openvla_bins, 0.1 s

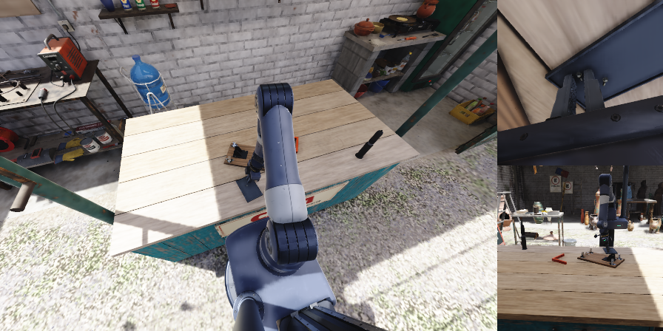R 3 81 947, -26 58 77, 15 81 -56, 13. Base. Camera 1604, 0 -57 -82

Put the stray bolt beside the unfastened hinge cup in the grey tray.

128 127 126 128 128 128 31 128 128 128
